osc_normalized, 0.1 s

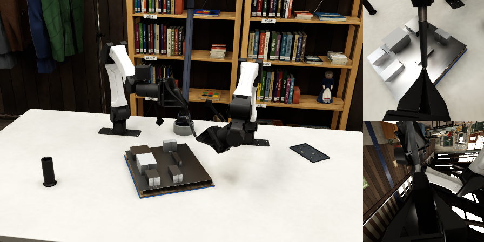R 324 37 262, 29 95 7, -95 30 -10, 33. L 359 101 145, -18 -73 -66, -85 45 -27, 1. Camera 1689 208 791, -91 -12 -40, -14 99 2

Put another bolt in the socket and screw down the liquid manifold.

[0.000, 0.000, 0.000, 0.000, 0.000, 0.000, 0.40, -0.003, 0.002, -0.001, 0.024, 0.073, 0.039, 1.00]
